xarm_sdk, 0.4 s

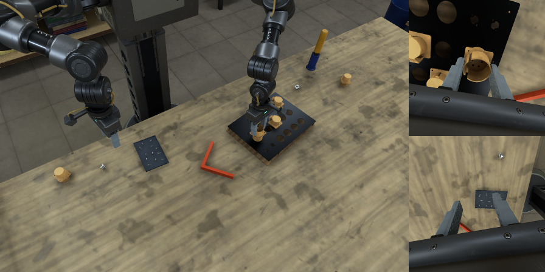R 511 -380 268, 0 0 -100, -99 -17 0, 53. L 626 150 87, 12 2 -99, 17 -99 0, 42. Base. Camera 1138 -460 1047, -49 34 -80, 54 84 3
right.set_servo_cartesian([510.8, -379.7, 267.7, 179.9, 0.0, -80.2])
right.set_gripper_position(409)
left.set_servo_cartesian([626.2, 150.0, 87.4, 179.8, -7.1, 9.7])
left.set_gripper_position(328)
base.move(0.0, 0.0, 0.0)

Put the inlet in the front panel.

right.set_servo_cartesian([510.9, -379.8, 267.7, 180.0, 0.0, -80.2])
left.set_servo_cartesian([624.5, 149.5, 85.7, 179.8, -7.1, 9.7])
left.set_gripper_position(253)
